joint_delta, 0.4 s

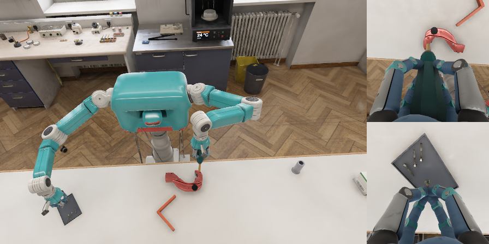R joints 46 61 -36 74 -108 92 -33, 516 -472 840, 1 1 -100, -68 -73 -1, 0, tips 0 -7 123, 7 0 122, 0 7 123, -6 0 123. L joints 90 71 -58 113 -71 103 25, 401 256 1087, 2 0 -100, 76 -65 2, 25, tips 0 20 122, 19 0 123, 0 -19 123, -20 0 123. Torso joints 412. Base. Camera 956 196 1930, -67 -1 -74, 2 100 -4

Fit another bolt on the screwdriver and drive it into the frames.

R445491567632573481496500t500511493i482500489m500483489r517500489 L499500500501499499500485t500482491i472496483m501528482r528496483 T502 B500500500
